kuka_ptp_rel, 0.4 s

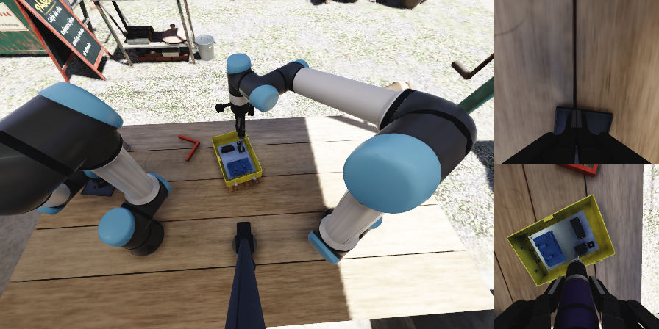R joints 33 10 96 106 90 -49, 451 -12 232, 0 0 -100, 99 -15 0, 44. L joints -63 -7 148 141 90 -153, 315 620 42, 0 0 -100, -100 0 0, 0. Camera -94 -4 847, 50 -3 -87, -6 -100 0

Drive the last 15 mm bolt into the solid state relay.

R: PTP_REL {A1 0.00, A2 0.26, A3 0.86, A4 1.12, A5 0.00, A6 0.00}
R: GRIP(34.7)
L: GRIP(0.1)
